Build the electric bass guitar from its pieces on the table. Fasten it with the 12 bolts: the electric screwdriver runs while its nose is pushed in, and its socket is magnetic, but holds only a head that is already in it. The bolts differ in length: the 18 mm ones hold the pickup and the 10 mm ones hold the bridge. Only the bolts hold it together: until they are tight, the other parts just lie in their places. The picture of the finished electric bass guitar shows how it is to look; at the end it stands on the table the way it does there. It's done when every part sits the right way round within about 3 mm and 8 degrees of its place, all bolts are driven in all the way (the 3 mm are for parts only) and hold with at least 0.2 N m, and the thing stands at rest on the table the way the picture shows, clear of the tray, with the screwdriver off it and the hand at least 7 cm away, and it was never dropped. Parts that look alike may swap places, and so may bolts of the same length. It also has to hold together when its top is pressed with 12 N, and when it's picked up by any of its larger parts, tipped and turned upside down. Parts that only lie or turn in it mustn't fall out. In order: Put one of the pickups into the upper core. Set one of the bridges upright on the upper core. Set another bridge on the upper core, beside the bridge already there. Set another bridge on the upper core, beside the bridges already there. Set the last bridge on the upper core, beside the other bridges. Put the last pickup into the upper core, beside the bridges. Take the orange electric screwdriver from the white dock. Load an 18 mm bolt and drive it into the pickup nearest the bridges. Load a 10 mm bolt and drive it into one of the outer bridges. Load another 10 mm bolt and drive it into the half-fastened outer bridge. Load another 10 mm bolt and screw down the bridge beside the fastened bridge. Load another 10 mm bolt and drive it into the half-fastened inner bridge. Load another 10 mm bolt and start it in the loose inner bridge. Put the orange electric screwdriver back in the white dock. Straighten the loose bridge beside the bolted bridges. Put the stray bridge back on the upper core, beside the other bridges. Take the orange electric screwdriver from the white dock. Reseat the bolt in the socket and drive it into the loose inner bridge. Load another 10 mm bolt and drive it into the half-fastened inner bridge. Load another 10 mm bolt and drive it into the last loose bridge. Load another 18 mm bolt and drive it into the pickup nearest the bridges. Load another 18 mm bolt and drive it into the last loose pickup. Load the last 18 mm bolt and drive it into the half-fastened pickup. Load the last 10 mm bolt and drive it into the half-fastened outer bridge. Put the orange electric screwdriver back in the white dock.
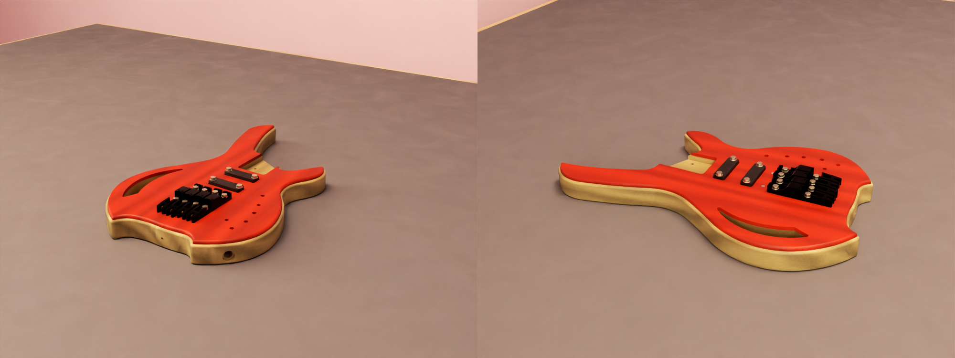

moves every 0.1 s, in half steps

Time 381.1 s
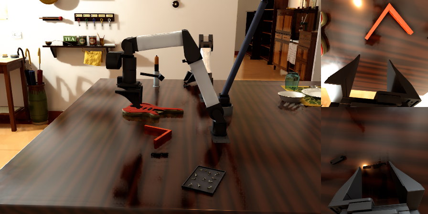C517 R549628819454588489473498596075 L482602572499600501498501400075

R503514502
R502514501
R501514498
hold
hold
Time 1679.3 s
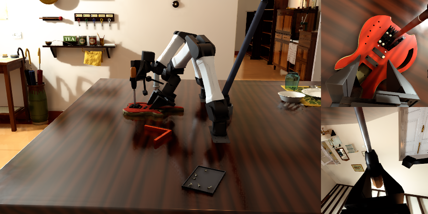C517 R467590647468493406595499468027 L490626642455588486472501596072

hold
hold
hold
hold
hold
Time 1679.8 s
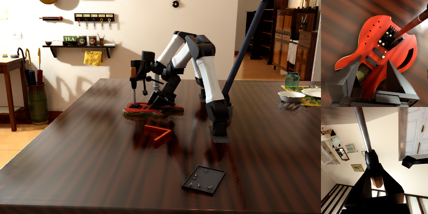C517 R467590647468493406595500468027 L490626642455588486472501596072

hold
hold
hold
hold
hold
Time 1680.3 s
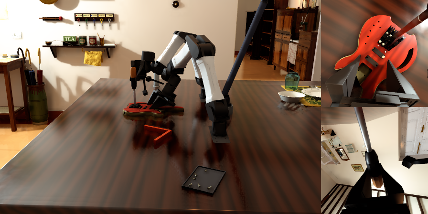C517 R467590647468493406595500468027 L490626642455588486472501596072

hold
hold
hold
hold
hold
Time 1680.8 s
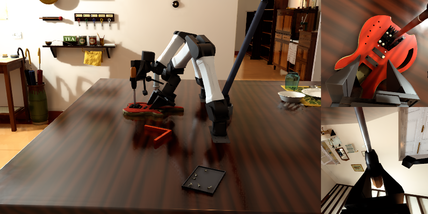C517 R467590647468493406595500468027 L490626642455588486472501596072

hold
hold
hold
hold
hold
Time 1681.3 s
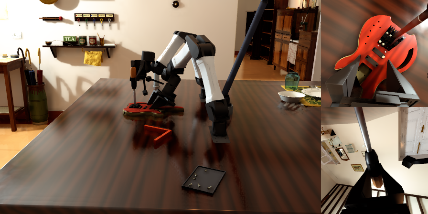C517 R467590647468493406595500468027 L490626642455588486472501596072

hold
hold
hold
hold
hold
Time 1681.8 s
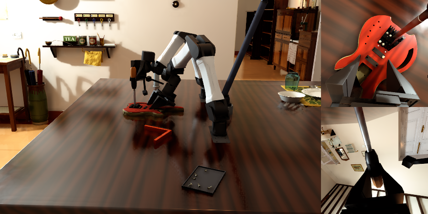C517 R467590647468493406595500468027 L490626642455588486472501596072

hold
hold
hold
hold
hold
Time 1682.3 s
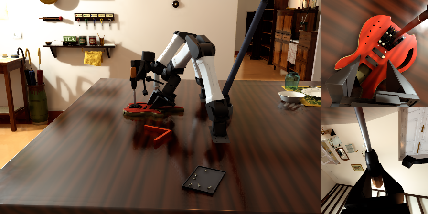C517 R467590647468493406595500468027 L490626642455588486472501596072

hold
hold
hold
hold
R506502502
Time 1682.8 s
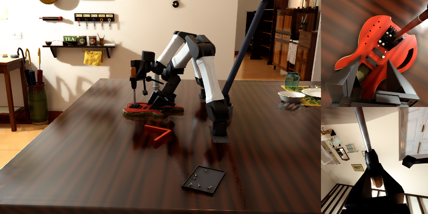C517 R467590647468493406595499467027 L490626642455588486472501596072

hold
hold
hold
hold
hold
